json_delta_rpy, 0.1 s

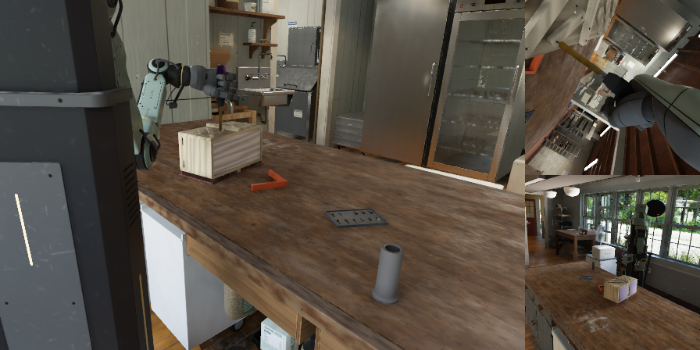R 538 -266 317, -57 -82 -11, 82 -57 -5, 0, tips 44 76 123, 27 49 79, 7 48 78, -13 44 72. Base. Camera -622 -312 425, 95 -3 -32, -3 -100 2

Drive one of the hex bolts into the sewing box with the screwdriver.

{}
